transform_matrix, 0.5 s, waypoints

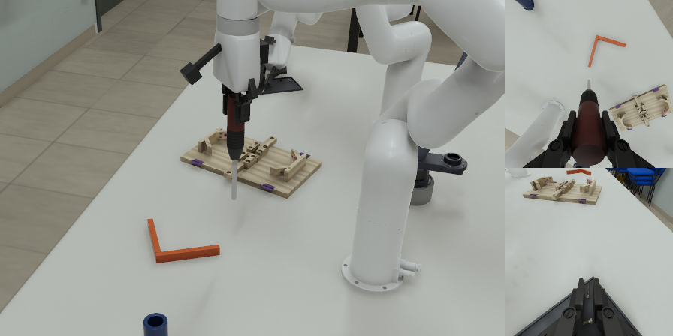R 471 -478 35, 7 83 -55, 100 -8 0, 11. L 353 334 335, -1 -1 -100, 69 -72 0, 34. Camera 65 1464 896, 19 -84 -51, -97 -24 4
right matrix: 0.042 0.997 0.068 0.471 0.548 -0.080 0.833 -0.478 0.836 0.002 -0.549 0.035; gripper: 0.011
left matrix: 0.722 0.692 -0.006 0.353 0.692 -0.722 -0.005 0.334 -0.008 0.000 -1.000 0.335; gripper: 0.034

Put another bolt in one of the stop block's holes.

right matrix: 0.047 0.996 0.073 0.471 0.547 -0.087 0.833 -0.477 0.836 0.001 -0.549 0.030; gripper: 0.000
left matrix: 0.724 0.690 0.007 0.353 0.690 -0.724 -0.014 0.334 -0.005 0.015 -1.000 0.336; gripper: 0.000
